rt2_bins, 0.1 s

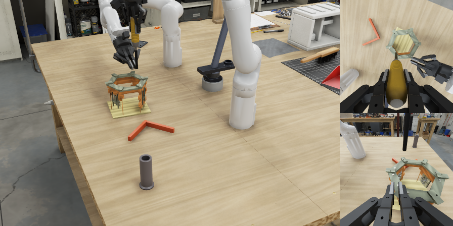R 374 -62 164, -3 91 -41, 100 3 0, 8. L 393 49 367, 0 0 -100, 30 -95 0, 30. Camera 864 1396 827, -36 -78 -51, -91 42 0

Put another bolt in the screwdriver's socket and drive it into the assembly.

0 124 111 132 123 130 128 228 125 116 129 128 128 128 255
